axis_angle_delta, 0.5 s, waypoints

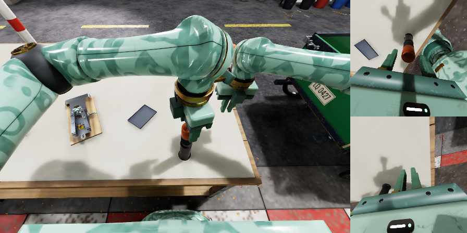R 492 -193 121, 0 0 -100, 1 -100 0, 14. L 364 -39 203, 0 0 -100, -96 -27 0, 58. Base. Camera 172 -1 523, 58 -1 -81, -1 -100 0

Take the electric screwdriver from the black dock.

right position: 0.0 0.0 0.0
left position: 0.0 0.2 -5.7; rotation: -0.59 -0.81 0.04 0.1
base: 0.0 0.0 0.0
